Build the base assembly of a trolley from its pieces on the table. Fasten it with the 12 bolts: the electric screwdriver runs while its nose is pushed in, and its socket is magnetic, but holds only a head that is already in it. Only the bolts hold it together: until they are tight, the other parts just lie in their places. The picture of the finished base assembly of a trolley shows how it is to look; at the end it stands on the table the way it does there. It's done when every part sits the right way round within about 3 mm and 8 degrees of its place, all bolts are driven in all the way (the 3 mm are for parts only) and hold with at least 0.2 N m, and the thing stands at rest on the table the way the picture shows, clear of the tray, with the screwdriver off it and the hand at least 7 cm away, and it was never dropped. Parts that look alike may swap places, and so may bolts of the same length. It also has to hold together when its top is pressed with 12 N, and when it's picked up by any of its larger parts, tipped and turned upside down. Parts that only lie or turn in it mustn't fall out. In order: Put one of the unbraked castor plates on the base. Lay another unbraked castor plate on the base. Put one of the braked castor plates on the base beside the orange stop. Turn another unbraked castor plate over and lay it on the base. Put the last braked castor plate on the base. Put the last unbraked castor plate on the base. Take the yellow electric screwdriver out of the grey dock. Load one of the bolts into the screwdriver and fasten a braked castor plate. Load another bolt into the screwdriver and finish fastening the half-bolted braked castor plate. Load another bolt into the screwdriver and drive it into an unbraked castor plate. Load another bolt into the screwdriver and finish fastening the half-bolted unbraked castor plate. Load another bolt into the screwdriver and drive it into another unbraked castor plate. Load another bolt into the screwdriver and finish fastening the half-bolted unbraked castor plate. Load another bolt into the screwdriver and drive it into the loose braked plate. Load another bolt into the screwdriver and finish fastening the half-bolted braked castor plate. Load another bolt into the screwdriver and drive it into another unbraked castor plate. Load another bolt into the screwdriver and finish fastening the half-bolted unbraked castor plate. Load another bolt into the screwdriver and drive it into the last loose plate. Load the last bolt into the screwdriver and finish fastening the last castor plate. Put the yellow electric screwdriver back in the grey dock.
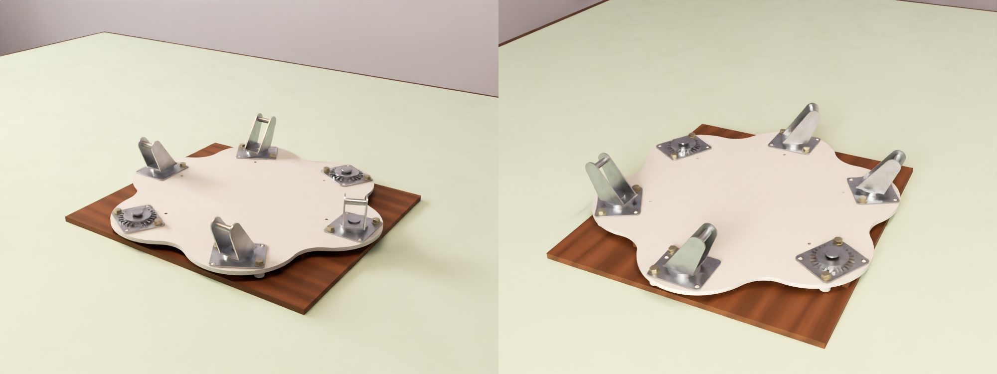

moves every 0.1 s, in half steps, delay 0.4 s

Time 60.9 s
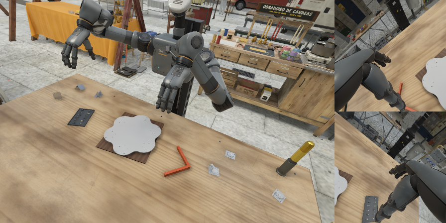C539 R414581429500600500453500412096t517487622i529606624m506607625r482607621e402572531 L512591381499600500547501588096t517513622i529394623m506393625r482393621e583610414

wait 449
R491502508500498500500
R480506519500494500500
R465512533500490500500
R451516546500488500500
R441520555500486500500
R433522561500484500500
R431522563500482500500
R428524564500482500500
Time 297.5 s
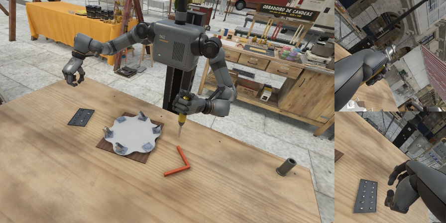C539 R394621441500600499453499412002t517533608i525560609m506544575r487540567e413605548 L514587385412485544543510590000t569406579i525452580m506456576r487459573e609625459

L473498506499506498500i500501495
L489500503
L498498501500500500500
hold
hold
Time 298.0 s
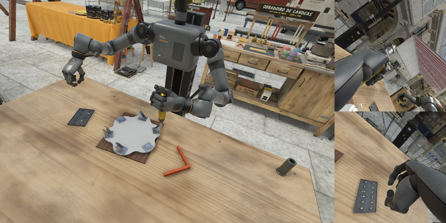C539 R394621441500600499453499412002t517533608i525560609m506544575r487540567e413605547 L495587389419485557556511582000t569406579i525452580m506456576r487459573e600625449

hold
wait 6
L501498502496500499500
hold
hold
hold
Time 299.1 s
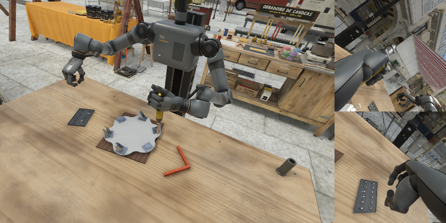C539 R394621441500600499453499412002t517533608i525560609m506544575r487540567e413605547 L493587389420484558557510581000t569406579i525452580m506456576r487459573e599625449

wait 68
R501506498500502500500
R500522492499508498500
R501540484497518495500
R501558475495526494500
R501574469495532494500
R500586466494536492500
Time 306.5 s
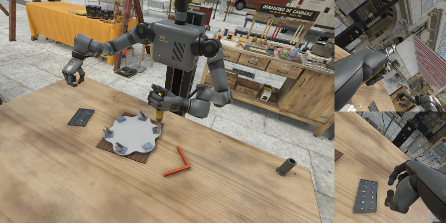C539 R394622441501600499451499413002t517533608i525560609m506544575r487540567e413606547 L494587390420485558557511581000t569406579i525452580m506456576r487459573e599625449

R500590466492536493500
R501584469493532496500
R501574475493528496500
R501558482495522496500
R500552485496516499500
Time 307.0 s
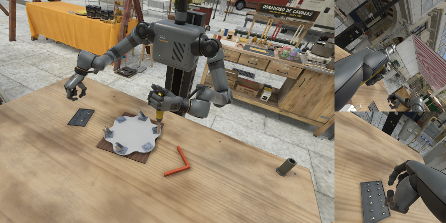C539 R394644432507599493427500432002t517533608i525560609m506544575r487540567e420617540 L493587390420485558557511581000t569406579i525452580m506456576r487459573e599625449

R500546487496512499500
R500542492496510499500
R501536496498506499500
R502528501
hold
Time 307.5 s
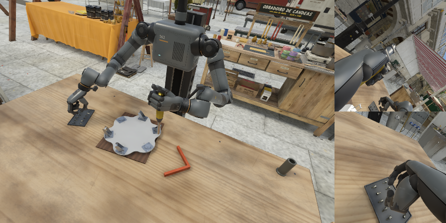C539 R394659426508599487415500447002t517533608i525560609m506544575r487540567e426623535 L494587390420485558557511581000t569406579i525452580m506456576r487459573e599625449

hold
hold
hold
hold
hold
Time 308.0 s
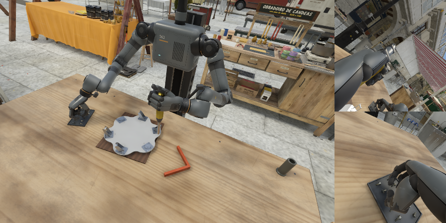C539 R394666425508599486413500450002t517533608i525560609m506544575r487540567e429625534 L493587390420485558557511581000t569406579i525452580m506456576r487459573e599625449

R500500500
Re496496501
hold
hold
hold
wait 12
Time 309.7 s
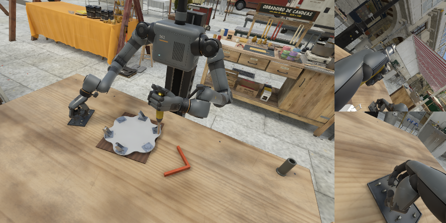C539 R394666425508599486413500450002t517533608i525560609m506544575r487540567e429625534 L493587390420485558557511581000t569406579i525452580m506456576r487459573e599625449

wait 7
R500502500499500502500
R502504499499498504500
R505508497499496504500
R505510497499496504500
R502510499498496501500
R500510500
R499508502
R502508501
R500506500
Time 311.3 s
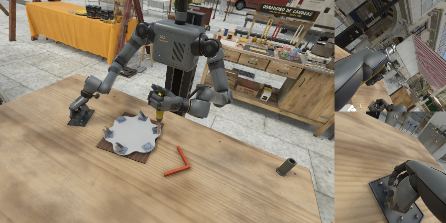C539 R395668424506599485415497448002t517533608i525560609m506544575r487540567e429625534 L494587390420485558557511581000t569406579i525452580m506456576r487459573e599625449

R500506500
R499506502
R499504502
R499502502
R500504500
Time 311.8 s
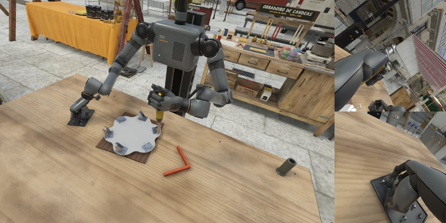C539 R395670424506599485415497447002t517533608i525560609m506544575r487540567e430626534 L494587390420485558557511581000t569406579i525452580m506456576r487459573e599625449

hold
R502504501
R501506502
R500500500t501500500
hold
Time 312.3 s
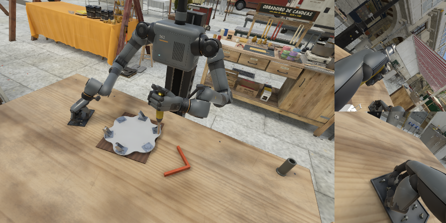C539 R395672424506599485415497447002t517533607i525560609m506544575r487540567e430626534 L494587390420485558557511581000t569406579i525452580m506456576r487459573e599625449

hold
hold
Rt500500501
hold
hold
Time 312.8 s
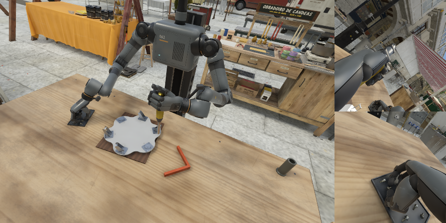C539 R395672424506599485415497447002t517533607i525560609m506544575r487540567e430626534 L494587390420485558557511581000t569406579i525452580m506456576r487459573e599625449

R499500502t500502500i500498500
Rt500502499i500498499m500500499r500500499
Rt500503499i500497499m500500497r500500497
Rt500503499i500497499
Rt500502499i500498499m500500497r500500497
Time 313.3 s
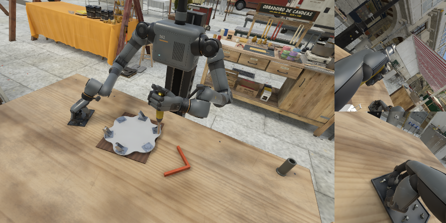C539 R395672424506599485415497447001t518533608i525560609m506544575r487540567e430626534 L494587390420485558557511581000t569406579i525452580m506456576r487459573e599625449

R502502501t500502499i500498499m500500497r500500497
Rt500501500i500499500m500500497r500500497
Rt500501500i500499500m500500497r500500497
Rt500501500i500499500m500500497r500501498
hold
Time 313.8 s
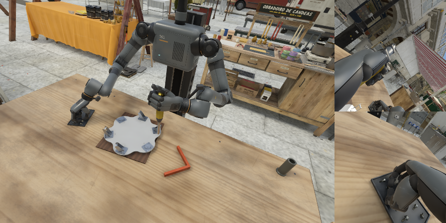C539 R395672424506599485415497447000t518537606i525556607m506544571r487540563e430626534 L493587390420485558557511581000t569406579i525452580m506456576r487459573e599625449

R500502500t500501500i500499500r500501499
Rt500501500r500501499
R500502500i500499500m500501499
Rt500501500
hold
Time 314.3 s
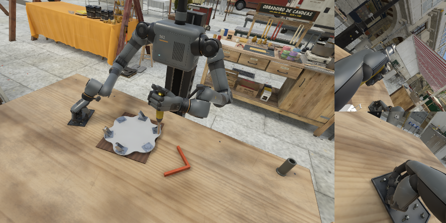C539 R395672424506599485415497447000t518538606i525554607m506544567r487541560e430626534 L494587390420485558557511581000t569406579i525452580m506456576r487459573e599625449

hold
hold
hold
hold
Re557536484
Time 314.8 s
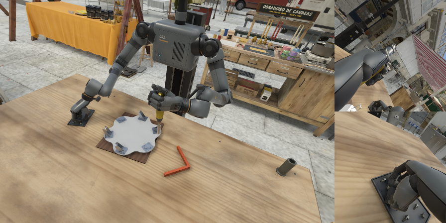C539 R395672424506599485415497447000t518539606i525554608m506545566r487542559e430626534 L494587390420485558557511581000t569406579i525452580m506456576r487459573e599625449

hold
Rt500501500i500498499
R499502502501500502500
hold
hold
hold
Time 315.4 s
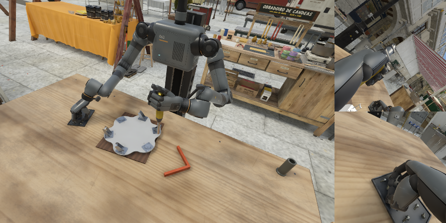C539 R395672424506599484415497447000t518540606i525554608m506545566r487542559e437631532 L494587390420485558557511581000t569406579i525452580m506456576r487459573e599625449

hold
hold
hold
Re514508496
R500500500t500502500i500497498
R500494500t500501501i500498499m500499501
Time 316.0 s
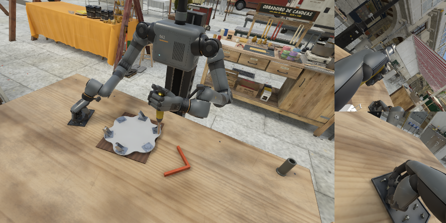C539 R395672424505599485415497447000t518540606i525554608m506545566r487542559e437630532 L494587390420485558557511581000t569406579i525452580m506456576r487459573e599625449

R499488502r500500501
R499486502m500500502r500499502
R500488500t501502499i500497498
R500492500t501503499i500496498
Rm500500499r500501499
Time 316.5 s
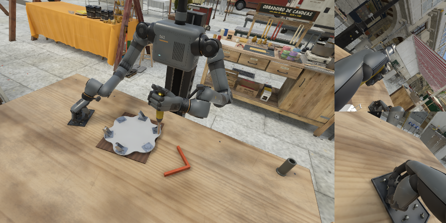C539 R395672424506599485415497447000t517540606i525554608m506544566r487542559e439631531 L494587390420485558557511581000t569406579i525452580m506456576r487459573e599625449

Rt501502500i500497499m500500499
Rm500499500r500501500
Rr500499501
Ri500497498m500500501
hold
